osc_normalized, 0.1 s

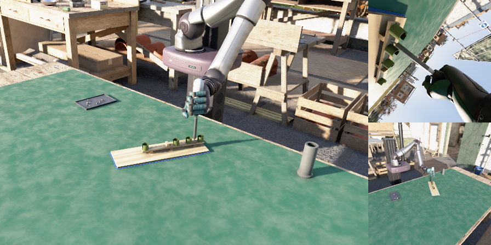R 507 307 157, 93 -36 -4, 36 93 -8, 0, tips 36 65 102, 20 38 69, 6 37 69, -9 31 65, -22 30 62. Base. Camera 1290 919 604, -71 -54 -44, -62 78 5

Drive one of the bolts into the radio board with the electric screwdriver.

[-0.002, 0.005, -0.011, 0.000, 0.000, 0.000, 1.00, 0.000, 0.000, 0.000, 0.000, 0.000, 0.000, 0.000, 0.000, 0.000, 0.000, 0.000, 0.000, 0.000, 0.000, 0.000, 0.000, 0.000, 0.000]
